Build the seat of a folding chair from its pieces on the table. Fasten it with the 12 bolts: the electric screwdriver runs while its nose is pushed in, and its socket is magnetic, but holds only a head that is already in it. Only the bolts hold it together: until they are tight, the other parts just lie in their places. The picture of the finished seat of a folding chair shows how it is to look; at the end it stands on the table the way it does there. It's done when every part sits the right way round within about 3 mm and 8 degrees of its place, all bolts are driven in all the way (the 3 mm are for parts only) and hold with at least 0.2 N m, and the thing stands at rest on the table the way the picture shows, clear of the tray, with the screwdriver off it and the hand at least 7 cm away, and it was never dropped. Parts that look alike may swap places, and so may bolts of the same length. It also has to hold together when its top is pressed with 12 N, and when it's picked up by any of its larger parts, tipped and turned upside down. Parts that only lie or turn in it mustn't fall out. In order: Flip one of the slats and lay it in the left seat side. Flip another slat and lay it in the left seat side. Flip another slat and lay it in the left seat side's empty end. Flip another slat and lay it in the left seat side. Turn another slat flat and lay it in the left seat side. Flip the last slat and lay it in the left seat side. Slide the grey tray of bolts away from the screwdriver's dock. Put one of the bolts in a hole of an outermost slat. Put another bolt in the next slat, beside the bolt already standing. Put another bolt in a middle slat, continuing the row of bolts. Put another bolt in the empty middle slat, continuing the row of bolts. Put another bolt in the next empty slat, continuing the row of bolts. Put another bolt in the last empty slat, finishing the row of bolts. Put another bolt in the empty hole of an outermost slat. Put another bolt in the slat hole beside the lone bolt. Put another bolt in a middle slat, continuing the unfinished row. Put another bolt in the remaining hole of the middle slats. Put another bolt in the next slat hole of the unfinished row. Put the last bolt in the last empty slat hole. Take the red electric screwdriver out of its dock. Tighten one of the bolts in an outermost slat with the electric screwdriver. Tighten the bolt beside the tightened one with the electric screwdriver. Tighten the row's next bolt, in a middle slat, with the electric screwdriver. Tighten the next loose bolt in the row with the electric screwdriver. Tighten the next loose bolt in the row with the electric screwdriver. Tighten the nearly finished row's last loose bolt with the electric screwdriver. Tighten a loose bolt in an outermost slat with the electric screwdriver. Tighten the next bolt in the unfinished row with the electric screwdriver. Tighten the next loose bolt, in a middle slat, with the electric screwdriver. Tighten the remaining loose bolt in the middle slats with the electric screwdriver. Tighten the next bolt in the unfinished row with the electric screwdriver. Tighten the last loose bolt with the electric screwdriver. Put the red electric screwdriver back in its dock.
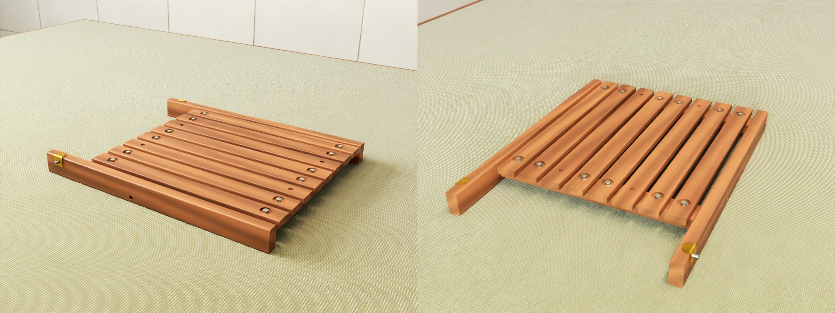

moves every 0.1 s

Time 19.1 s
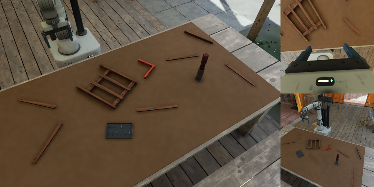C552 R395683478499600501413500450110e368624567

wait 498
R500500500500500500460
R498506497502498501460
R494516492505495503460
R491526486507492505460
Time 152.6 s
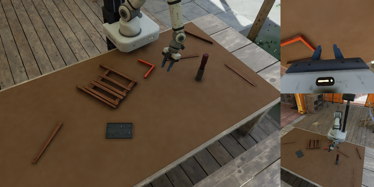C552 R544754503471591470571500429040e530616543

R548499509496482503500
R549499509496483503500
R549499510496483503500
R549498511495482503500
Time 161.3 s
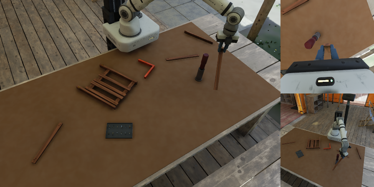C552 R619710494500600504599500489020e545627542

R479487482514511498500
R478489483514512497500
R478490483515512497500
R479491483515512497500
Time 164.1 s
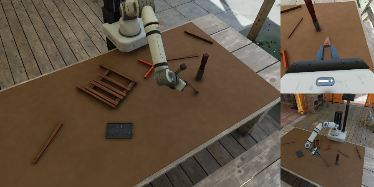C552 R563726446560568543558500418021e506642499

R479528485488500517500
R479528485488500517500
R478529485488500517500
R480531485488500517500
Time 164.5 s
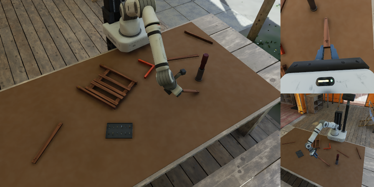C552 R553740439539587528558500418021e506642500

R482533486488500516500
R483535488489500516500
R485536490489500516500
R489533492490500514500
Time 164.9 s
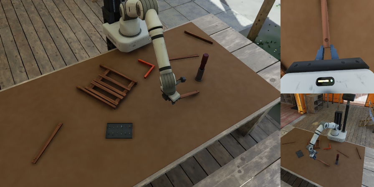C552 R546754434519597514558501418021e510645499

R492528495492500511500
R494523496494500508500
R496521497495500507500
R497521497495500507500
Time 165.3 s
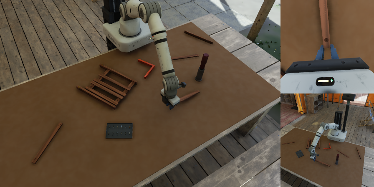C552 R544764432507600506558500418021e513649498

R497521498495500506500
R498517498496500505500
R498513499497500504500
R499507499
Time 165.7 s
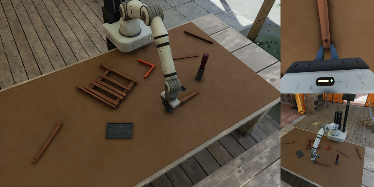C552 R543771431500600501558500418020e516653497

R500502500499500501500
hold
R500499500
hold
R500499500500500500515
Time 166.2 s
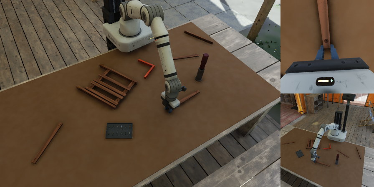C552 R543771431500600500558500418020e516653497

R500499500500500500510
hold
hold
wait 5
R500499500500500500506
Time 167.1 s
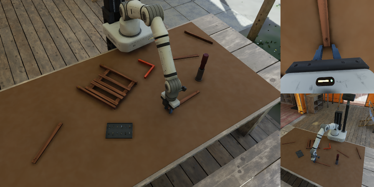C552 R543771431500600500558500418030e516653497

R501491501
R504481503
R515475511
R527476519
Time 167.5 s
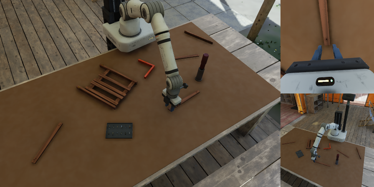C552 R544766432500600500558500418036e517648500

R534478524
R535481524
R528494520
R520509514
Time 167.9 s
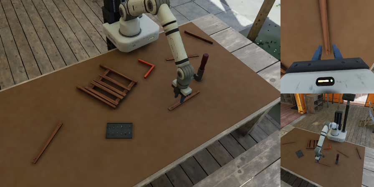C552 R559758442500600499558500418036e524642507

R511518508
R504519504
R501513502
hold
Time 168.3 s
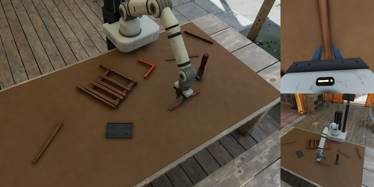C552 R562765445500600500558500418036e526646506

hold
hold
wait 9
R499501500500500500495
R499507501
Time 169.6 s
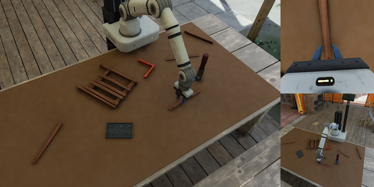C552 R562765445500600500558500418036e526646506

R500513501
R500513501
R500509500500499500500
hold
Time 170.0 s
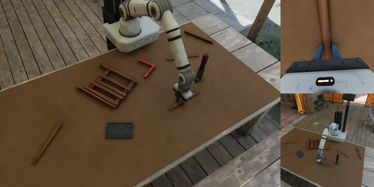C552 R562770445500600500558500419031e527649504

R500502500
hold
hold
R500499500
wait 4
R500500500500500500485
